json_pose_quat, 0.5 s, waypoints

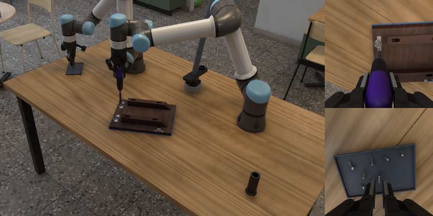R 330 -688 812, 0 0 -100, 80 59 0, 11. L 434 -157 986, 1 0 -100, -50 87 -1, 32. Camera 1465 943 1866, -63 -50 -59, -64 77 4
{"right": {"position": [0.330, -0.688, 0.812], "rotation": [0.000, -0.451, -0.893, 0.002], "gripper": 0.011}, "left": {"position": [0.434, -0.157, 0.986], "rotation": [0.007, -0.259, 0.966, -0.001], "gripper": 0.032}}

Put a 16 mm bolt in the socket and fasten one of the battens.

{"left": {"position": [0.431, -0.158, 0.977], "gripper": 0.021}}
